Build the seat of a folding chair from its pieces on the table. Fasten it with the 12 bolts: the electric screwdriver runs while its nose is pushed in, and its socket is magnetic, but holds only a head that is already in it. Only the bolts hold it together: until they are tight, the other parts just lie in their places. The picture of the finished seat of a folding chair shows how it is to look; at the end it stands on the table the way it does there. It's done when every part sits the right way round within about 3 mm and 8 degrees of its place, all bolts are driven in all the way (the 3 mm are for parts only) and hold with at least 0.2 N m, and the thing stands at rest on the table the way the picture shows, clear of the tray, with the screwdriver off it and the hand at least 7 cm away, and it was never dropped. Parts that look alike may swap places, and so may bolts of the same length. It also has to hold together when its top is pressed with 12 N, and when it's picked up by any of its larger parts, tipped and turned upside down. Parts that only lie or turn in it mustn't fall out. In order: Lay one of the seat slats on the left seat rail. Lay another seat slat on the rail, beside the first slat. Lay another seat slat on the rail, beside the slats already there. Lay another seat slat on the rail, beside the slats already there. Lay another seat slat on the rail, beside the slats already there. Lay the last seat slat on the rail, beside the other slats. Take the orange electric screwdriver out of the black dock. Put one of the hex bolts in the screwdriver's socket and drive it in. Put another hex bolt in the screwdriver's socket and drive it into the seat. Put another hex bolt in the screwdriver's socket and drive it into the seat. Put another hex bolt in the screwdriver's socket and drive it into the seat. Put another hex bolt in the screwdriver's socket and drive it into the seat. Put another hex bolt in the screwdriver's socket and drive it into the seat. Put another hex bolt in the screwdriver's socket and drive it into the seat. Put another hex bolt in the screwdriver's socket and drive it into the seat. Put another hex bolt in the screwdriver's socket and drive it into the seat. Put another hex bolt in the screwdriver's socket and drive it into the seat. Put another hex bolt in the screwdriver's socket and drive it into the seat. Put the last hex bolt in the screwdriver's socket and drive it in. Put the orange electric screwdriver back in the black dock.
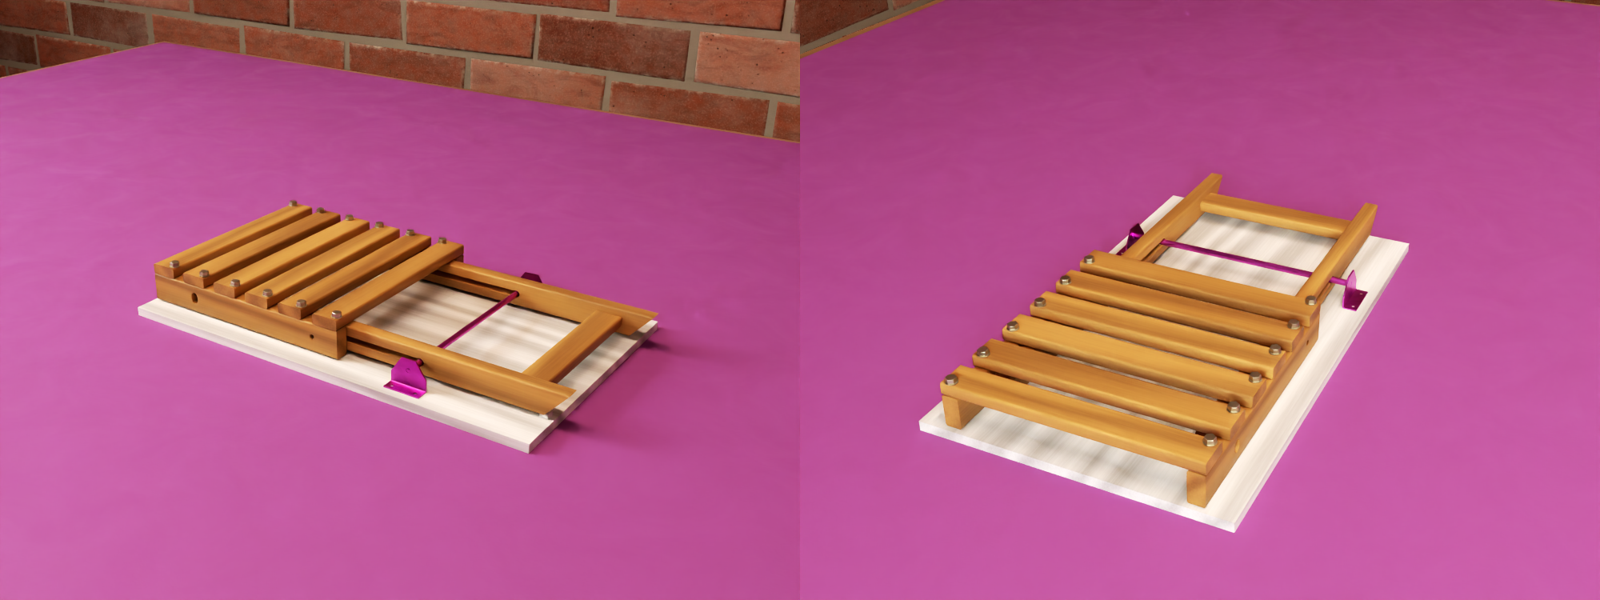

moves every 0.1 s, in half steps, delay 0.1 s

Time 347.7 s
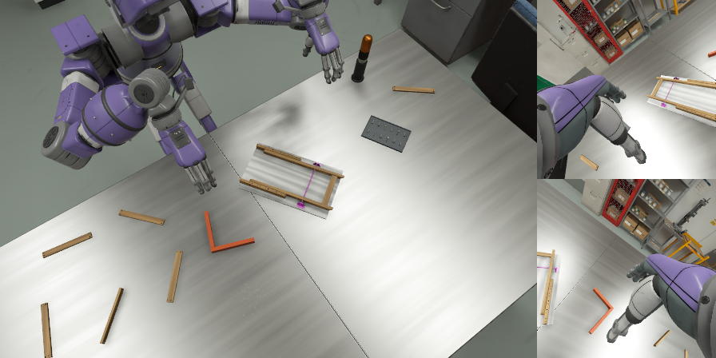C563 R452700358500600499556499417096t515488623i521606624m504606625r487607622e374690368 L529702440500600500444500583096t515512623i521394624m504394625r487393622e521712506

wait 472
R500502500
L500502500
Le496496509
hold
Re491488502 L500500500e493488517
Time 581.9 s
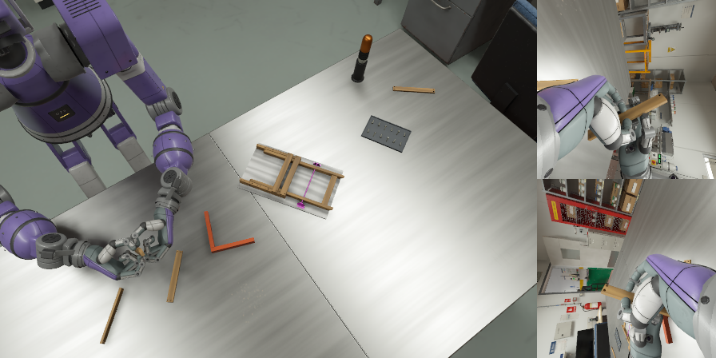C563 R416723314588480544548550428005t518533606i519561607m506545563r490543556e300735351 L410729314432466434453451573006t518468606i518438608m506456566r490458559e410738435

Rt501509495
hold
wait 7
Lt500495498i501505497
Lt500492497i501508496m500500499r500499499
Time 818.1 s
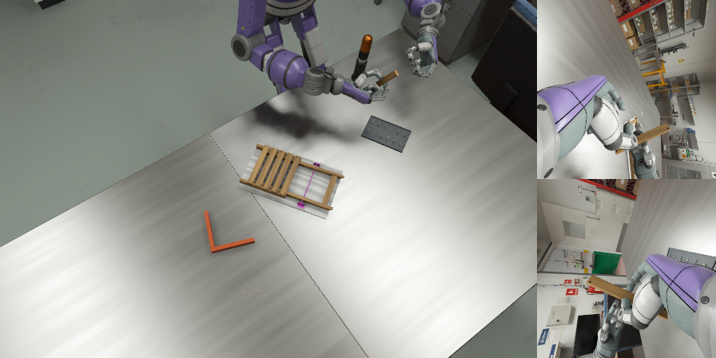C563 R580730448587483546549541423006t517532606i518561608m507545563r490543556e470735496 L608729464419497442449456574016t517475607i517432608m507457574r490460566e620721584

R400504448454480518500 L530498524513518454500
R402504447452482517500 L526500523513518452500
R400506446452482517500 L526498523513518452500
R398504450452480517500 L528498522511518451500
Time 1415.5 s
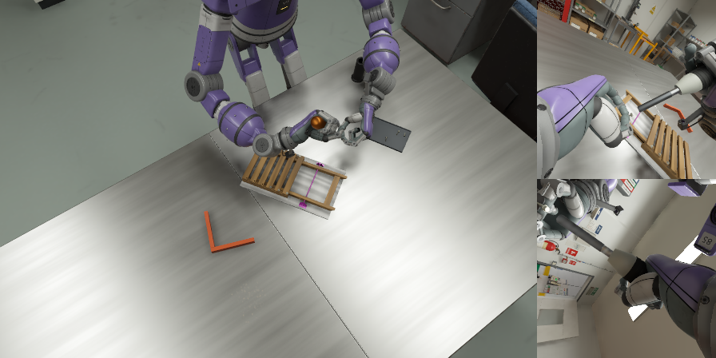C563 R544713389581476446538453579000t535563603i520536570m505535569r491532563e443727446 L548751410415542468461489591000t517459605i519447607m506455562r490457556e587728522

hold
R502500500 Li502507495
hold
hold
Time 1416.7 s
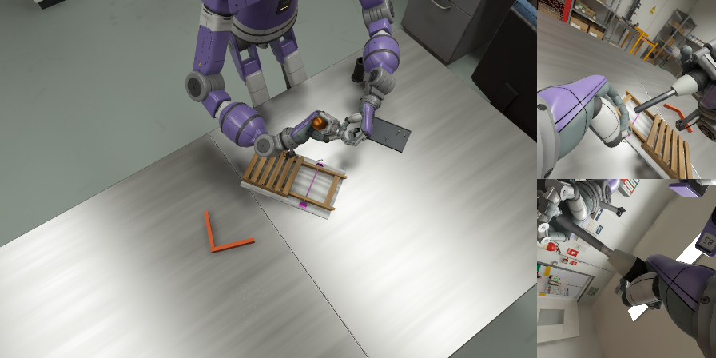C563 R544713389581476446539453579000t535563603i520536570m506535569r491532563e444727446 L548751410415542468461489591000t516459606i520449607m506455562r490457556e587728522

hold
Rm500510487
hold
hold
hold
hold
Rm499510487
hold
hold
hold
hold
hold
hold
hold
hold
Rm500510487
hold
hold
hold
hold
hold
hold
hold
Rm501510487
hold
Rr499512489
hold
hold
hold
Rm500510488r499512490
hold
hold
hold
Rm499510487
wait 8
Rm500510488
hold
Rr499512491
hold
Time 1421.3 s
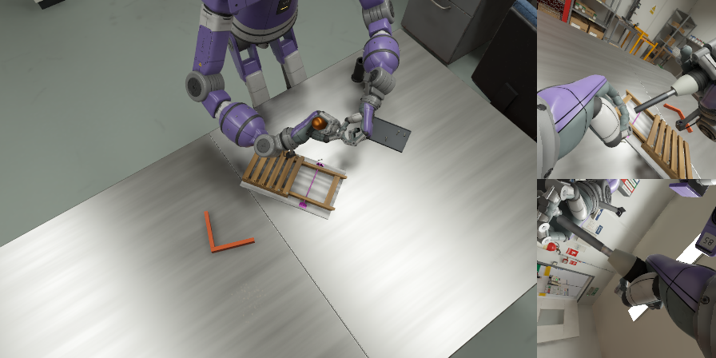C563 R544713389581476446539453579000t535563603i520536570m505535569r491532563e444727446 L548751410415542468461489591000t517459606i520449607m506455562r490457556e587728522

hold
hold
hold
hold
hold
hold
hold
hold
Rm501509487
hold
hold
hold
hold
hold
Rm500510487r498512490
hold
hold
hold
hold
Rm499510487r499512490
hold
hold
Rt499503498
hold
Rt499504498
Rt499504498
hold
Rt498505497m500510487
hold
Rt499504498
Rt499502499
hold
hold
Rr500512490
Rm501510487
hold
hold
hold
Rr499512490
hold
Rm500510487
Rr498512490
hold
hold
Rm499510487
hold
hold
hold
hold
hold
hold
hold
hold
Rm500510487r499512490
hold
hold
hold
hold
hold
hold
Rm501510487
hold
hold
hold
hold
hold
Rm500510487
hold
hold
hold
hold
Rm499510487
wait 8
Rm500510487
Rr500512490
hold
hold
hold
Rr499512490
hold
hold
hold
Rm501510487
Rr498512490
hold
hold
hold
Rm500510487
hold
hold
hold
hold
hold
Rm499510487
hold
hold
Rr499512490
hold
hold
hold
hold
hold
Rm500510487
hold
hold
hold
hold
hold
hold
Rm501510487
hold
hold
hold
hold
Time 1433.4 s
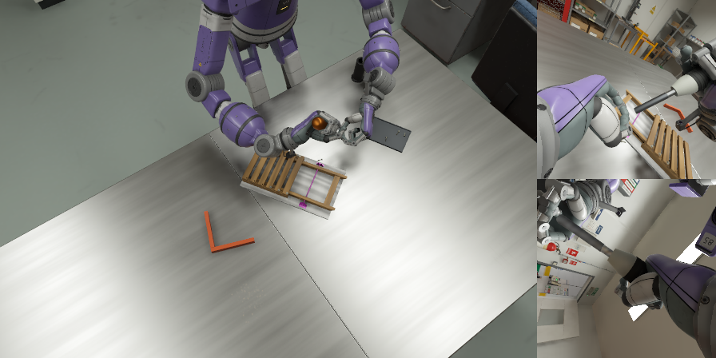C563 R544713389581476446539453579000t535563603i520537570m505535569r491532563e444727446 L548751410415542468461489591000t517459606i520449607m506455562r490457556e587728522

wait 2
Rm500510487
hold
Rr500512490
hold
Rm499510487
hold
Rr499512490
R498498500
R496494497500500502500
R500500500
R504502501502500500500r498512490
R504502503
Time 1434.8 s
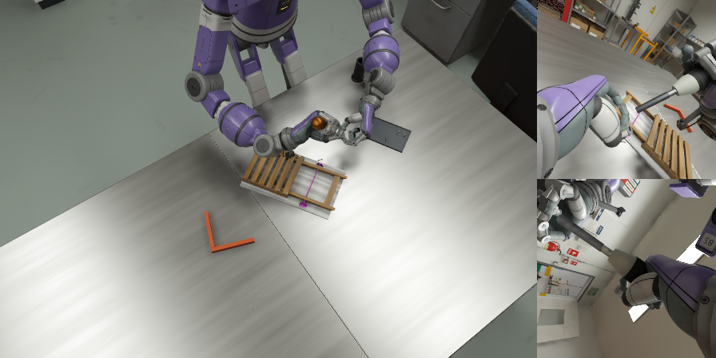C563 R544714389581476447539453579000t535563603i520537570m505535569r491532563e443727446 L548751410415542468461489591000t517459606i520449607m506455562r490457556e587728522

hold
hold
Rm500510487
R498498498500500502500
R494496497
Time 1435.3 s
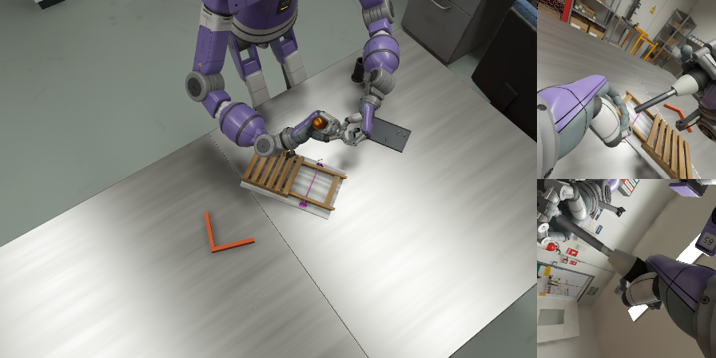C563 R544713389581476446539453579000t535563603i520536570m505535569r491532563e443727446 L548751410415542468461489591000t517459606i520449607m506455562r490457556e587728522

R488496500497502507500
R482498507493506515500
R475508514487510526500
R470522521480514539500r499512490
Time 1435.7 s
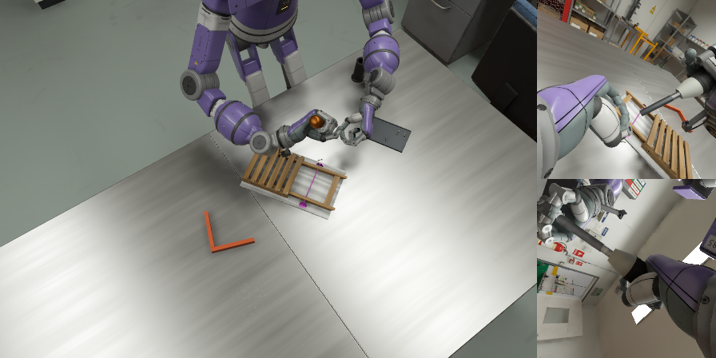C563 R541714390581481444546461580000t535563603i520536570m505535569r491532563e437724446 L548751410415542468461489591000t517459606i520449607m506455562r490457556e587728522

R467538526477516547500m501510487
R468548529477518548500
R473554525477516545500
R478554520483512535500
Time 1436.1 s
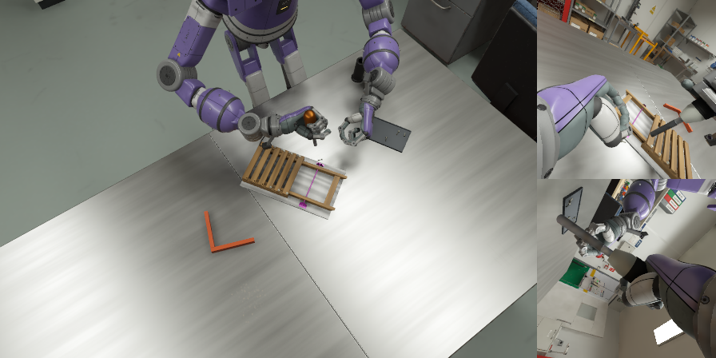C563 R534724395577497436563493577000t535563603i520537570m506535569r491532563e421715447 L548751410415542468461489591000t517459606i520449607m506455562r490457556e587728522

R485552513490508522500
R490552508495504513500
R495546503
R498536500m500509487
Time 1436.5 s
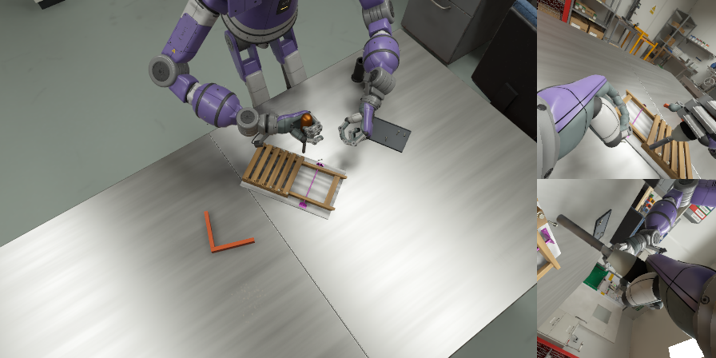C563 R532734397575502434566504575000t535563603i520537570m506535569r491532563e419714450 L548751410415542468461489591000t517459606i520449607m506455562r490457556e587728522

R500524500
R502516500
Rm499510487
R500502500
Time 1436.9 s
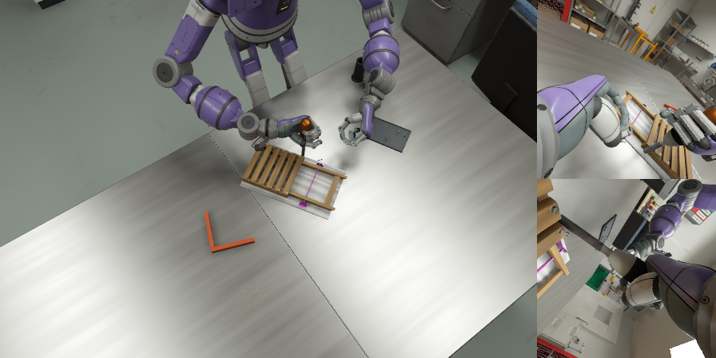C563 R532738397575502434566504575000t535563603i520537570m506535569r491532563e421717451 L548751410415542468461489591000t517459606i520449607m506455562r490457556e587728522

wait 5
R500500498
R499500496
R497500493m500510487
R496498489
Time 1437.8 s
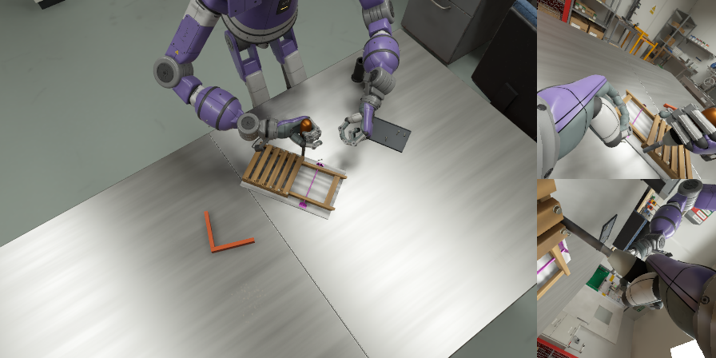C563 R532739397575502434566504575000t535563603i520537570m505535569r491532563e421717451 L548751410415542468461489591000t517459606i520449607m506455562r490457556e587728522

R496498489i502509486
R496498489
R494498487
R492500486r499512490
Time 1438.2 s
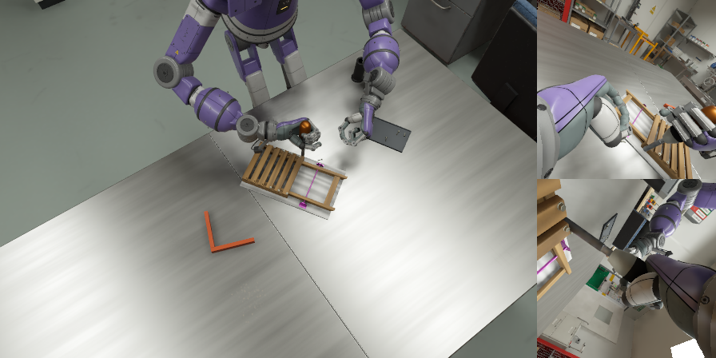C563 R531738395575502434566503575000t535563603i520537570m505535569r491532563e421716450 L548751410415542468461489591000t517459606i520449607m506455562r490457556e587728522

R494500489
R494500489
R496498489
R496498487
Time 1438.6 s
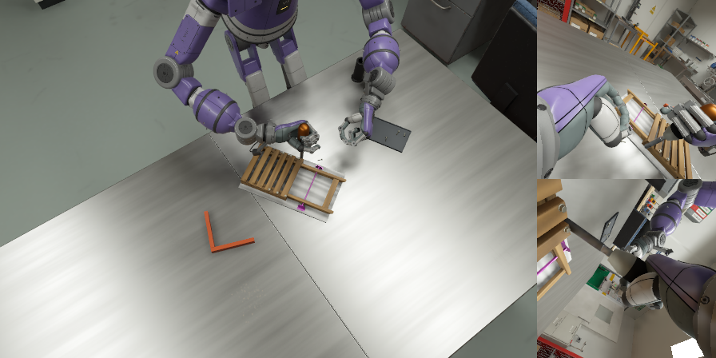C563 R530738392575502433567503575000t535563603i520537570m505535569r491532563e421716449 L548751410415542468461489591000t517459606i520449607m506455562r490457556e587728522

R496498487
R495500485i501509486
R494500487
R492500486
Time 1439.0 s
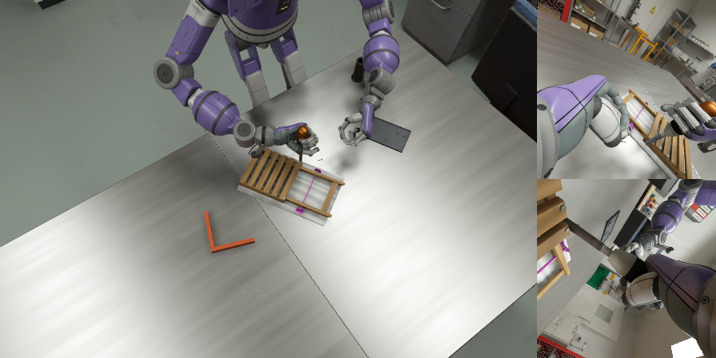C563 R529738390575502433566503575000t535563603i520537570m505535569r491532563e422716448 L548751410415542468461489591000t517459606i520449607m506455562r490457556e587728522

R492500486
R492500486
R496500489
R496498491
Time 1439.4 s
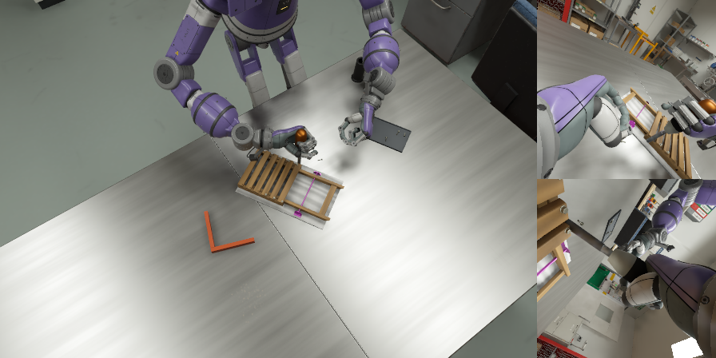C563 R528739388575502433567503575000t535563603i520537570m505535569r491532563e422716448 L548751410415542468461489591000t517459606i520449607m506455562r490457556e587728522

R497498493
R497498495
hold
hold
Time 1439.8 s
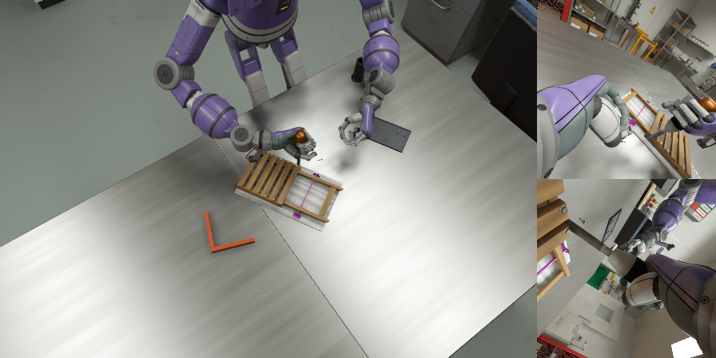C563 R528739387575502433567503575000t535563603i520537570m505535569r491532563e422716447 L548751410415542468461489591000t517459606i520449607m506455562r490457556e587728522

hold
hold
Rm500510488
hold
hold
hold
hold
hold
hold
hold
Rr499512491
hold
hold
hold
hold
hold
Rm500509487
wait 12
Rr498512490
hold
hold
hold
hold
hold
hold
hold
hold
Rr499512491
hold
hold
hold
hold
hold
hold
hold
hold
hold
hold
hold
Ri501509485
hold
hold
hold
Rr499512490
Rm499510487
hold
hold
hold
hold
hold
hold
hold
hold
Rm500510487
hold
hold
Rr499512491 L500500500500500498500t502495498i501504498
R502498502 L498502500499504494500t502493496i501506497
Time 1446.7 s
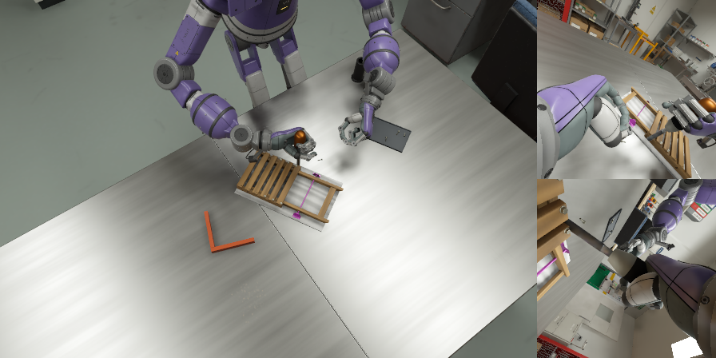C563 R527739387575502433567503575000t535563603i520537570m505535569r491532563e422716448 L548751410415542468461489591000t517459606i520449607m506455562r490457556e587728522

R503494505 L494502497499508485500i501505497
R505484507 L491506494499514473500t502497498i500502498m500501504r500501503
R505472507 L485506491499518461500t501501500i499497500m500501508r500501505
R501456504i502509486 L482510488500524449500t501506501i499493501m500499508r500503507
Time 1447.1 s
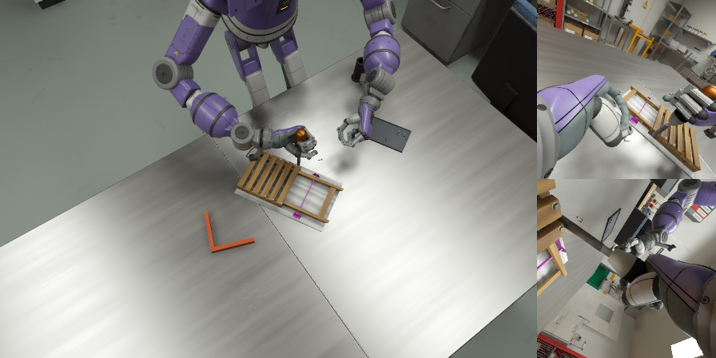C563 R528735388575502433566504575000t535563603i520536570m505535569r491532563e421714447 L546753409423560477469497595000t517459606i520447607m506456568r490458560e589726518

R494448499 L480512488499528443500t500504500i499495501m500501507r500502507
R480446490 L478514488497530438500t500506501i499494501m500501505r500501505
R466454477 L474516489497530438500t500503500i499497500
R448464462m500510487 L471518490499530439500t500503500i499497500
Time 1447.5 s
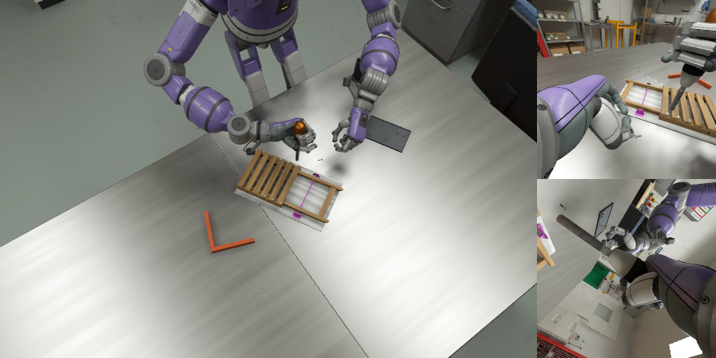C563 R525725386575502433566504575000t535563603i520536570m505535569r491532563e416707444 L543757407448584488489507599001t518465607i519441608m507457574r490460565e589723508

R436474449 L473522491499528441500
R429482444r499512490 L477524492498526445500
R426488439 L479530494500524449500
R426498439 L480536496499520461500
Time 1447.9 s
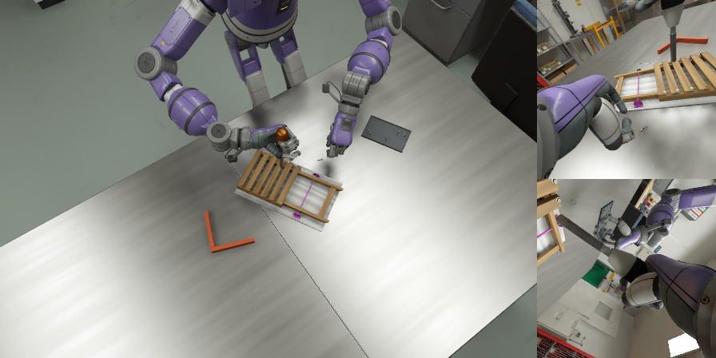C563 R510721375575502434566504575000t535563603i520536570m505535569r491532563e412702443 L539762406483598494511508599003t517466606i518440608m507457574r490460566e586720499

R430504442i501509486 L486542497499514473500
R440506450 L492542499499506485500
R453502458500502502500 L496538499501502494500
R467502471 L500530500
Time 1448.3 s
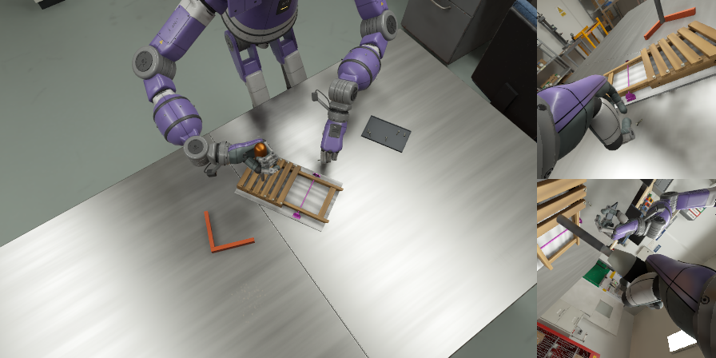C563 R498722365575502434566504575000t535563603i520536570m505535569r491532563e413701441 L538771405496600494518507598003t517466606i518440608m507457574r490460566e582721497

R479498482 L498516500
L498508500
hold
hold
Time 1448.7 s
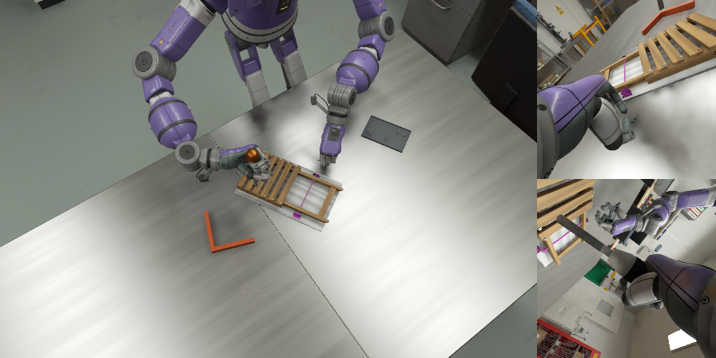C563 R495722362575502433566505575000t535563603i520536570m505535569r491532563e413700440 L538773405495600494518506598003t517466606i518440608m507457574r490460566e581722497

hold
Rm501510487
hold
hold
hold
hold
Rm500510487
hold
hold
hold
hold
Rm499510487
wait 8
Rm500510487
hold
hold
hold
hold
hold
hold
hold
Rm501510487
hold
hold
hold
hold
hold
Rm500510487
hold
hold
hold
Rr498512490
Rm499510487
hold
hold
hold
Rr499512490
hold
hold
hold
Rm500510487
hold
hold
Ri502509486r499512490
hold
hold
Rm501510487
hold
hold
Rr499512490
Ri501509486
hold
Rm500510487
hold
hold
hold
Rm499510487
hold
hold
hold
hold
L498502502
L495506503
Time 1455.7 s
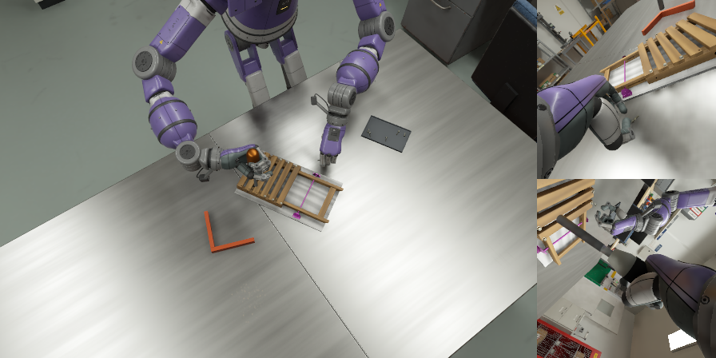C563 R495722362574502433567505574000t535563603i520536570m505535569r491532563e413700440 L538773405495600494518506598003t517466606i518440608m507457574r490460566e581722497

L491510502
L492510500
Rm500510487 L492508500
L494510501498500502500
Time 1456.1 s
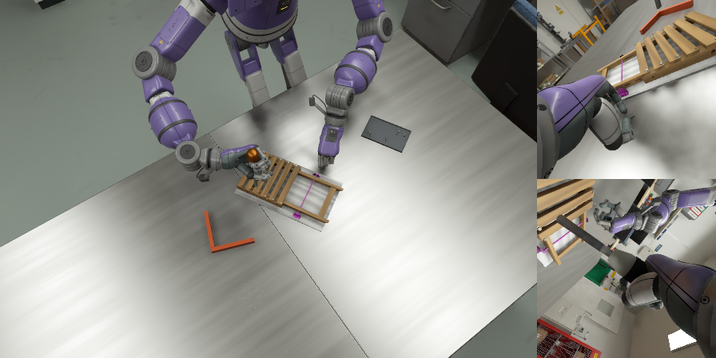C563 R495722362574502433567505574000t535563603i520536570m505535569r491532563e413700440 L536775405495600494518506598003t517466606i518440608m507457574r490460566e580723497

L496512501
L500512502500500500500
L500510502
L500510502
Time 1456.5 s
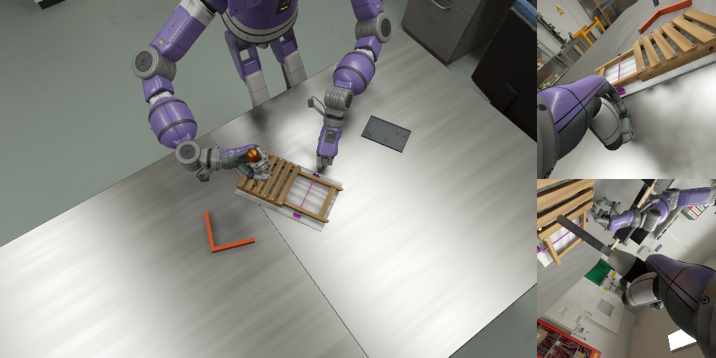C563 R495722362574502433567505574000t535563603i520536570m505535569r491532563e413700440 L535778406495600494518507598003t517466606i518440608m507457574r490460566e579723498

L500510502
L500500500
hold
hold
